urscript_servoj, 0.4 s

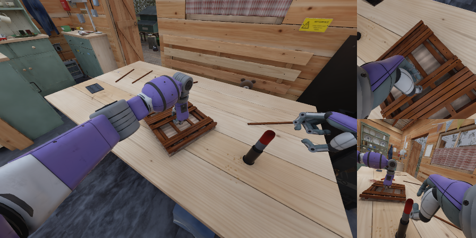R joints 50 99 -35 117 159 -22 -53, 470 -273 229, 20 52 -83, 82 37 44, 13, tips 17 27 106, 18 67 108, 6 44 74, -10 40 66. L joints 98 11 -62 49 57 -92 -105, 645 142 59, 44 44 -78, 57 53 62, 17, tips 15 -31 124, 24 -63 125, 6 -63 125, -10 -40 64. Torso joints 380. Base. Head 12 44. Camera 182 18 504, 71 16 -69, 22 -98 0
servoj([0.8752, 1.7276, -0.6051, 2.0366, 2.7837, -0.3838, -0.9288]) # right
rq_move(221) # right
set_thumb([0.017, 0.027, 0.106]) # right
set_index([0.018, 0.067, 0.108]) # right
set_middle([0.006, 0.044, 0.074]) # right
set_ring([-0.010, 0.040, 0.066]) # right
servoj([1.7149, 0.2002, -1.0762, 0.8476, 0.9942, -1.6136, -1.8387]) # left
rq_move(210) # left
set_thumb([0.015, -0.031, 0.124]) # left
set_index([0.024, -0.063, 0.125]) # left
set_middle([0.006, -0.063, 0.125]) # left
set_ring([-0.010, -0.040, 0.064]) # left
set_torso([0.380])
set_base([0.000, 0.000, 0.0000])
set_head([0.2180, 0.7622])

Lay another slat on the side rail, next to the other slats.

set_thumb([0.018, 0.027, 0.106]) # right
set_index([0.018, 0.067, 0.107]) # right
set_ring([-0.010, 0.040, 0.065]) # right
servoj([1.7421, 0.2177, -1.0595, 0.9097, 1.0066, -1.6782, -1.8085]) # left
rq_move(198) # left
set_thumb([0.015, -0.029, 0.124]) # left
set_index([0.023, -0.065, 0.125]) # left
set_middle([0.006, -0.064, 0.126]) # left
set_ring([-0.010, -0.040, 0.065]) # left
